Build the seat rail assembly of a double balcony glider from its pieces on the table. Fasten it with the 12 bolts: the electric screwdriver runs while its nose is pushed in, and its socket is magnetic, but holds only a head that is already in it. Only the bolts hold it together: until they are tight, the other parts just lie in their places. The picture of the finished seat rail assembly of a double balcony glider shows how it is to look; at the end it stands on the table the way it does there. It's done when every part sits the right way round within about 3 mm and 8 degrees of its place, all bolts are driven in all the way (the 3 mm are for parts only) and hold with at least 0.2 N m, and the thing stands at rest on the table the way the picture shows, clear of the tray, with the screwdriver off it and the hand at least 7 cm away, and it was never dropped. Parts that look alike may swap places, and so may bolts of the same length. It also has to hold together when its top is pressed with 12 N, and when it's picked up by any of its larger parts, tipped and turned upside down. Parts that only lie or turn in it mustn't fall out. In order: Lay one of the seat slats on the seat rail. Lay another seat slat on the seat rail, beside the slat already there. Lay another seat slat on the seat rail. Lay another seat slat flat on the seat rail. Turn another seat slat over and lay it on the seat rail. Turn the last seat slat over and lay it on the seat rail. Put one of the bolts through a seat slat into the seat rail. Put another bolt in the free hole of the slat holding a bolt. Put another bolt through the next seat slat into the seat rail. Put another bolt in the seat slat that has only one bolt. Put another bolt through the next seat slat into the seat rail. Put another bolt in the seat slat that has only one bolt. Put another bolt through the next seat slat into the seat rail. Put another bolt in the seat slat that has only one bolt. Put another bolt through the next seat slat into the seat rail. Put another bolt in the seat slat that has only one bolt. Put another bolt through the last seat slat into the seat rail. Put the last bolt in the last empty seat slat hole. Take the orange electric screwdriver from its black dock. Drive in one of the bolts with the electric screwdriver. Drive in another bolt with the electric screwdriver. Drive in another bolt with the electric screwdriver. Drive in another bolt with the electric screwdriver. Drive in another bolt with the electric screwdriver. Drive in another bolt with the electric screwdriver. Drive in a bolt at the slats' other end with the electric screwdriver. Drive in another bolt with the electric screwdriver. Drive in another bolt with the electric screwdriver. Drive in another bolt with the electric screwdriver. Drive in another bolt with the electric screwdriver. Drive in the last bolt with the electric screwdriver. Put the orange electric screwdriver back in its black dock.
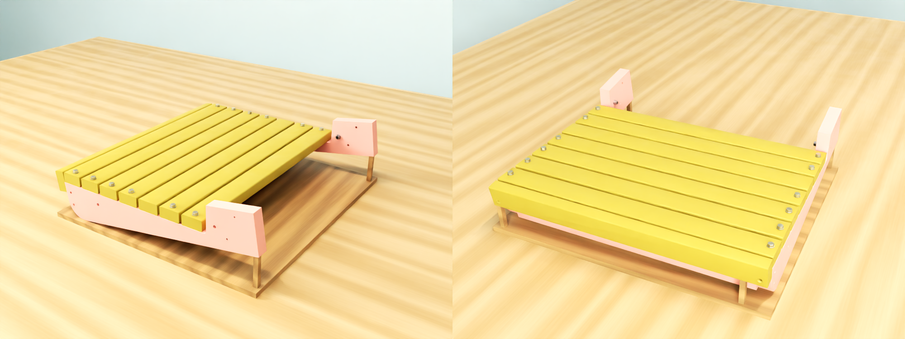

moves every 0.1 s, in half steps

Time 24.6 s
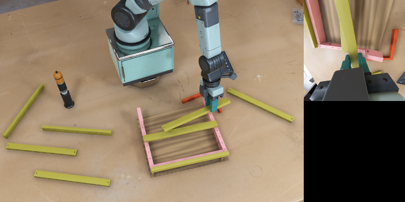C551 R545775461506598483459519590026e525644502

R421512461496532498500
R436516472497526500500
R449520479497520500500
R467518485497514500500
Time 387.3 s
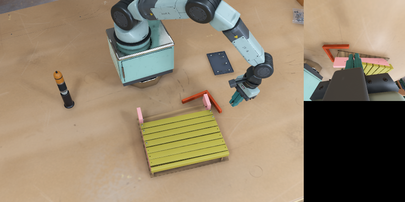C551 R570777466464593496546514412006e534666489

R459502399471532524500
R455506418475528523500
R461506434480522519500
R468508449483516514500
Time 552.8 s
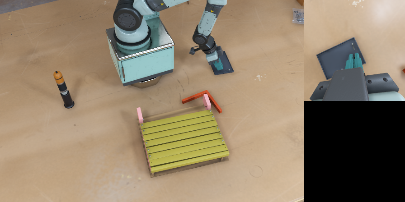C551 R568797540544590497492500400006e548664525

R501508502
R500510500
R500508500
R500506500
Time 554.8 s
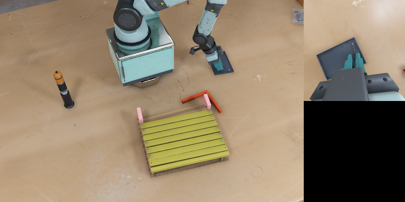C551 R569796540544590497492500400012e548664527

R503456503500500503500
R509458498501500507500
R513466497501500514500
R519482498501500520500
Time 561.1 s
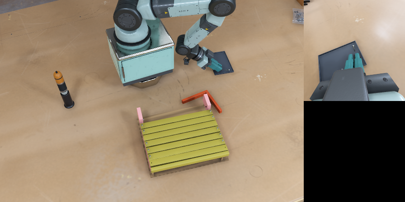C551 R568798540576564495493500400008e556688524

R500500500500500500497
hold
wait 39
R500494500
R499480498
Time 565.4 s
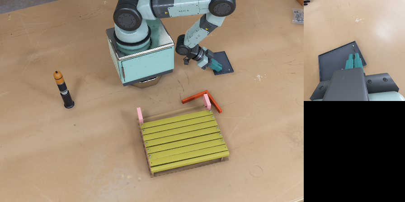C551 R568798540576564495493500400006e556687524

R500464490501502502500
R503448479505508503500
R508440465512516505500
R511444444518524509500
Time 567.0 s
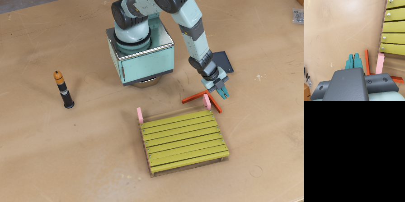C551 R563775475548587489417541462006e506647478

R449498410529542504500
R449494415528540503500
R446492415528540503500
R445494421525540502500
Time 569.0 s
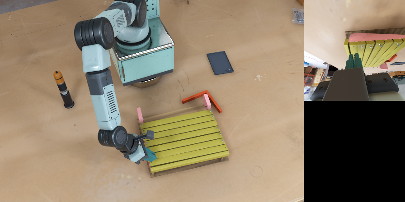C551 R485776407552584512470505595006e446668455

R460512486510516497500
R475512492507510499500
R485508494504506499500
R492504496
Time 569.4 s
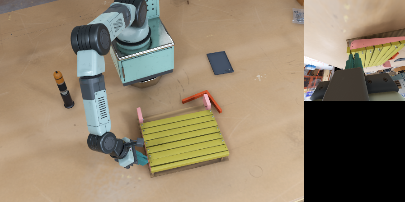C551 R479779405555583512479500598006e443672454

R497502500500500500500
hold
hold
hold
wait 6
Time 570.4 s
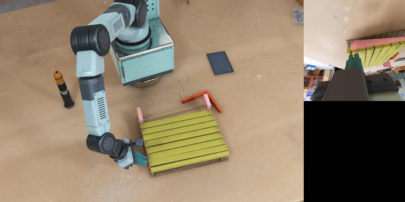C551 R479779405555583512479500598006e443672454

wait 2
R507502502
R518506506
R522510508
R519514508
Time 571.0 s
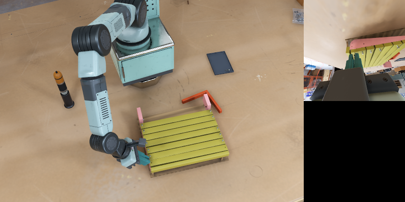C551 R482780406555583512479500598006e444672454

R512512505
hold
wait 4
R502500499
R502502499
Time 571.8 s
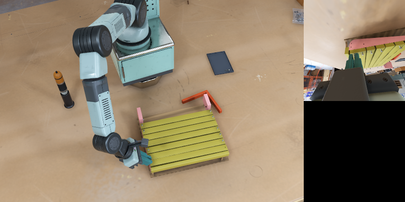C551 R483782406555583512479500598006e445673454

R500504500
R500504500
R500504500
R500504500
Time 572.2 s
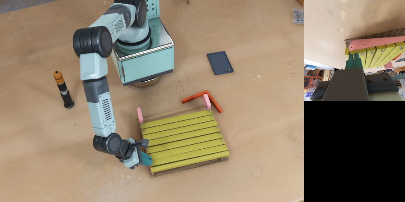C551 R483782406555583512479500598006e445673453

R500506500
R500508500
R500510500
R500512500
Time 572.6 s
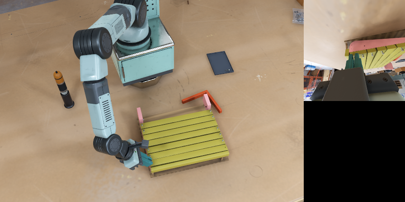C551 R483784406555583512479500598006e445674453

R500510500
hold
hold
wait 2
Re520494496
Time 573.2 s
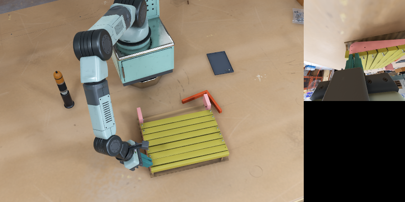C551 R483785406555583512479500598006e445675453

hold
R502500496
R501500494
hold
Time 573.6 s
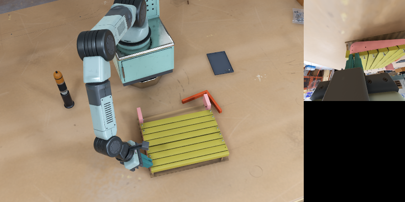C551 R484785406555583512479500598006e447675452

R500500500500500500505
hold
hold
hold
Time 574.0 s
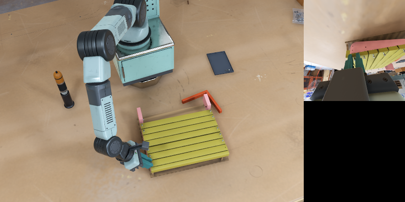C551 R484785406555583512479500598011e447675452

hold
hold
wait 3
Re509498498
hold
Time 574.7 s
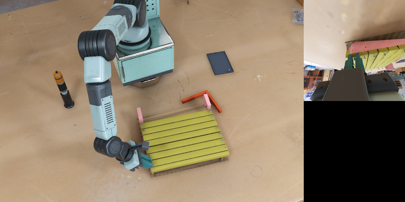C551 R483785406555583512479500598011e448675452

hold
R500500500
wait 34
R497492500
R494478499
R498468501
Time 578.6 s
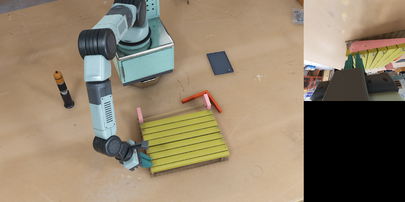C551 R483783406555583512479500598011e448673452

R511468504503500503500
R534470506507498505500
R558476514509496508500
R576482526510496512500
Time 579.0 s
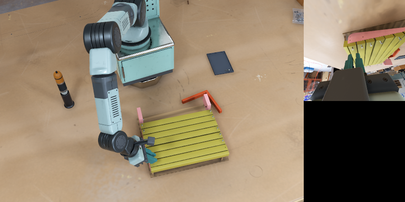C551 R490777407552584516478495597011e455668454

R589488538511496514500
R592492546511496514500
R588494547510498515500
R589494548510498515500
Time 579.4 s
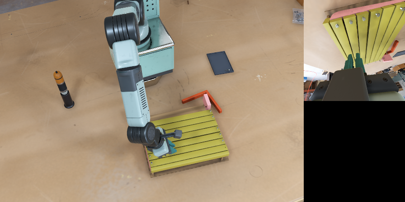C551 R508775416542587524477485596011e471663455

R593496550508496516500
R589498551508496516500
R590496556507496518500
R584496558505498519500
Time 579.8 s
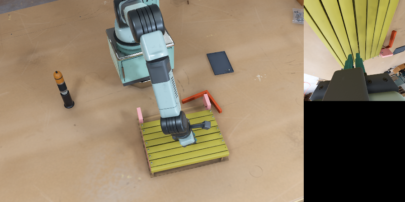C551 R528774428530590530477476594011e489660460

R578498560504498517500
R570500566504498517500
R564500569501498517500
R565502573500498518500
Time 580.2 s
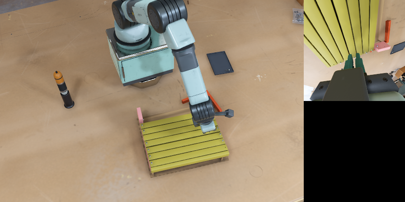C551 R543774442518593533479471593011e505658468

R564504574500498518500
R563504580498496517500
R559502581496498517500
R554500588496498517500
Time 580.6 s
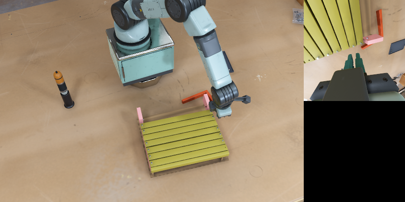C551 R556775458505595531481470594011e519656480

R548502593496498517500
R542504592493498516500
R539506592491498518500
R537506592490498516500e544498570
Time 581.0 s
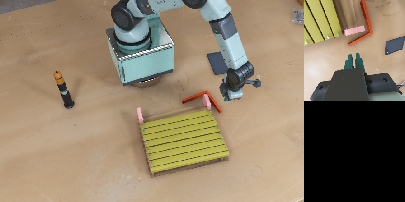C551 R565775478493596526483473595011e531655495

R532508593490500513500
R529510595489500512500
R527512605487498513500
R521512602487498513500
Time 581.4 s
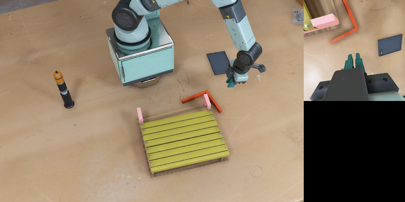C551 R572777498483597518485479597011e539655512

R520514603486498511500
R513516598485498510500
R506520599484498508500
R498524592484500506500
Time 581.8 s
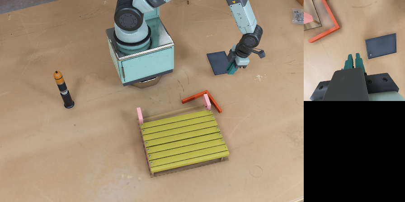C551 R574781520476597507485489598011e545658533

R496524581485500504500
R495526569488498505500
R496528552490498503500e508526566
R498526535493500501500e506524557
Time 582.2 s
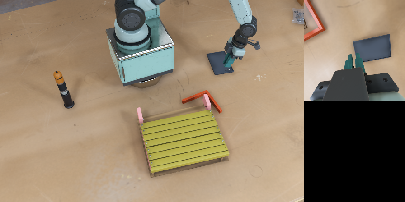C551 R573786535473596498485498599011e546662548

R498522523
R498514510
Re500506513
hold
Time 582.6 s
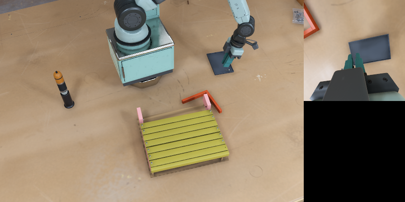C551 R573790538473596497485499599011e547665554

hold
R500500500
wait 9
R503502500
R508510501499500498500
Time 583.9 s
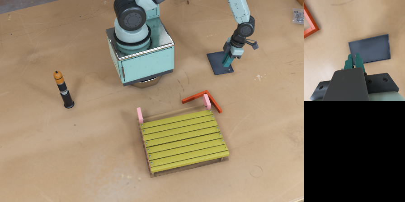C551 R573790538473596497485499599011e547665554

R514520501499502496500
R517528502
R514530501500500497500
R511526501500500497500
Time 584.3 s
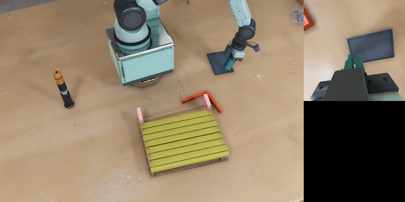C551 R576795538475597496486500599011e549670554

R503518500
R500508500
hold
hold
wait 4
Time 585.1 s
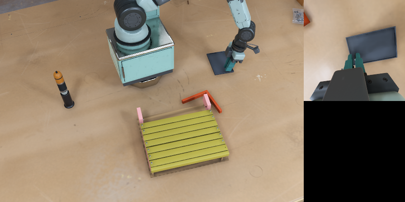C551 R577797538476597497486500599011e550671554

R500504500
R500508500
hold
hold
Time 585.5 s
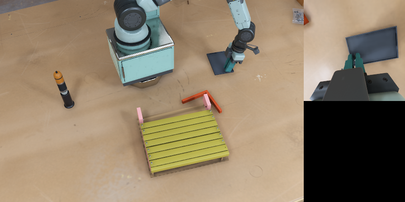C551 R577798538476597497486500599011e550672554

R501500502
R501500504
R501500507
R499500508
hold
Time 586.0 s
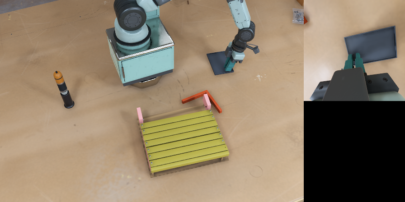C551 R577799540476597496486500599011e550672555

hold
R500502500
R500504500
R500506500
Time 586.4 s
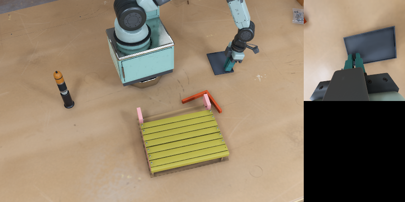C551 R577799540476597496486500599011e550673555

R500506500
R500506500
R500506500
R500500500
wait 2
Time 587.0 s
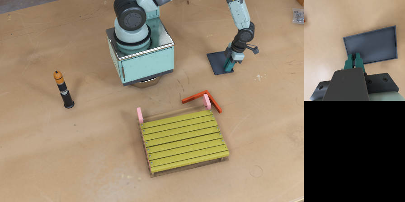C551 R577800540476597497486500599011e550673555

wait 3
R500500500500500500497
hold
hold
R500500500500500500506
hold
hold
R500500500500500500497
